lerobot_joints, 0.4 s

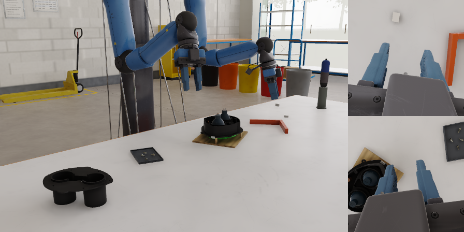R joints -14 2 122 -17 -105 27, 484 -179 206, 35 -19 -92, -35 -93 6, 32. L joints 18 -3 109 -3 -91 11, 450 348 101, 23 12 -97, 49 -87 0, 50. Torso joints 725. Base. Camera 1272 -910 389, -75 62 -25, 64 77 -1
{"right_j1.pos": -13.9, "right_j2.pos": 1.7, "right_j3.pos": 121.7, "right_j4.pos": -16.8, "right_j5.pos": -104.6, "right_j6.pos": 27.1, "right_grip.pos": 34, "left_j1.pos": 18.2, "left_j2.pos": -2.5, "left_j3.pos": 108.5, "left_j4.pos": -2.5, "left_j5.pos": -91.3, "left_j6.pos": 10.8, "left_grip.pos": 53, "t1.pos": 725.1, "forward.pos": 0.0, "left.pos": 0.0, "turn_left.pos": 0.0}

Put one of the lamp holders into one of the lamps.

{"right_j1.pos": -14.1, "right_j2.pos": 1.9, "right_j3.pos": 121.6, "right_j4.pos": -17.2, "right_j5.pos": -104.8, "right_j6.pos": 27.4, "right_grip.pos": 34, "left_j1.pos": 19.7, "left_j2.pos": -2.1, "left_j3.pos": 107.7, "left_j4.pos": -2.5, "left_j5.pos": -90.8, "left_j6.pos": 10.1, "left_grip.pos": 53, "t1.pos": 725.1, "forward.pos": 0.0, "left.pos": -0.1, "turn_left.pos": 0.0}
